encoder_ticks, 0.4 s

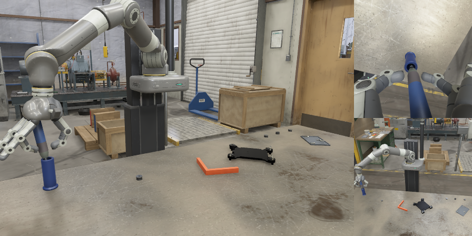R joints 41 60 -25 70 8 60 -12, 450 -579 136, 0 -7 -100, 30 -95 7, 38, tips 0 -32 158, 30 124 157, 0 29 160, -30 125 157. Torso joints 815. Base. Camera 1361 -598 426, -85 48 -22, 49 87 0
2517,2725,1767,2850,2144,2735,1906,38,0,-32,158,30,124,157,0,29,160,-30,125,157,815,0,0,2048

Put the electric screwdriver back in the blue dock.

2529,2727,1776,2842,2147,2745,1895,40,0,-32,158,30,125,157,0,29,160,-30,124,158,815,0,0,2048
